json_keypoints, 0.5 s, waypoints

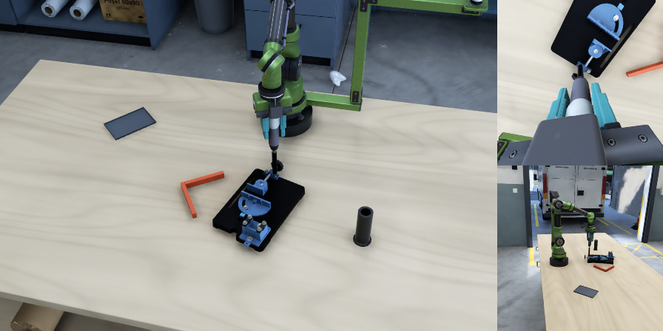R 290 30 205, 3 2 -100, 44 -90 0, 34. Camera 1487 334 1287, -68 -22 -70, -26 97 -5
{"arm": {"points": [286.0, 27.6, 325.4, 278.3, 54.5, 205.6, 302.0, 5.5, 205.4]}}

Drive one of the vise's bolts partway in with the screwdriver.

{"arm": {"points": [285.6, 30.4, 322.6, 285.4, 41.8, 202.7, 294.2, 23.7, 202.7]}}
